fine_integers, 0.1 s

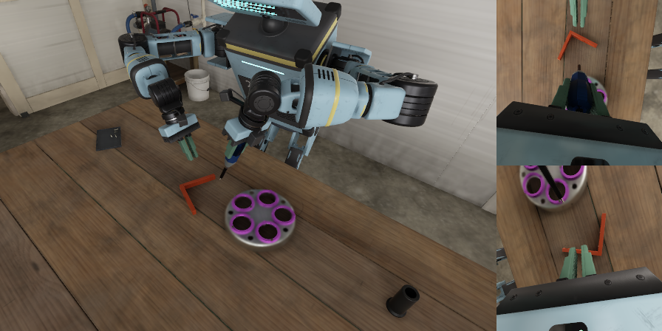R 492 -48 150, 2 42 -91, 98 -18 -6, 10. L 494 123 252, 0 -37 -93, -97 23 -9, 33. Base. Camera 962 460 713, -63 -39 -67, -56 83 4
49201,-4794,14965,-21536,-17771,-4063,957,49401,12328,25151,17657,-22755,4355,3327,0,0,0

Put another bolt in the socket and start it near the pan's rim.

49732,-9151,15466,-23869,-14256,-3383,978,49865,17496,24211,15668,-25815,2872,0,3,14,0
